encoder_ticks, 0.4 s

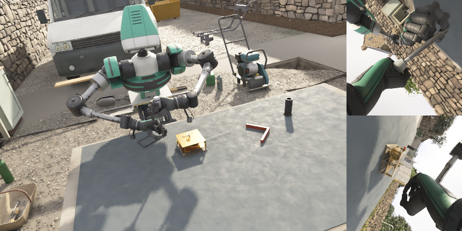R joints 69 55 -80 109 122 -5 -135, 577 -38 889, 91 33 -26, -34 94 0, 0, tips 17 41 105, 19 54 108, 7 43 71, -10 41 63, -22 40 57. L joints 110 24 -115 69 23 58 -20, 599 -89 1041, 48 -88 -1, 88 47 8, 0, tips 35 -65 102, 20 -38 68, 5 -37 68, -9 -32 64, -22 -31 61. Torso joints 200. Base. Camera 1609 -162 1563, -87 16 -47, 26 96 -14
2835,2674,1136,3286,3432,1994,509,0,17,41,105,19,54,108,7,43,71,-10,41,63,-22,40,57,3303,2320,735,2833,2308,2711,1815,0,35,-65,102,20,-38,68,5,-37,68,-9,-32,64,-22,-31,61,200,0,0,2048

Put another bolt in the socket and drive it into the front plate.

2836,2674,1136,3286,3432,1994,509,0,17,41,105,19,53,107,6,44,70,-10,41,64,-21,40,56,3295,2297,741,2793,2269,2807,1785,0,34,-69,100,22,-44,56,5,-44,57,-11,-42,55,-23,-42,48,200,0,0,2048
